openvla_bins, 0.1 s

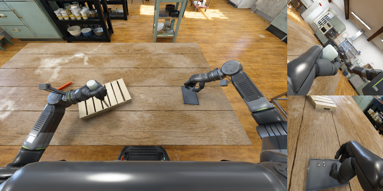R 301 -34 617, -9 65 75, -87 -42 26, 5, tips 17 32 106, 18 62 108, 6 44 74, -10 40 66, -21 39 60. L -159 -1 394, 86 38 -34, -48 81 -33, 0, tips 35 -63 103, 20 -37 69, 6 -35 69, -9 -31 64, -21 -30 63. Base. Head 0 53. Camera 1324, 0 -53 -85

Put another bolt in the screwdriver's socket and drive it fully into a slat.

128 128 128 128 128 128 14 128 128 128 128 128 128 128 128 128 128 128 128 128 128 128 128 128 128 128 128 128 0 128 128 128 128 128 128 128 128 128 128 128 128 128 128 128 128 128 128 128 128
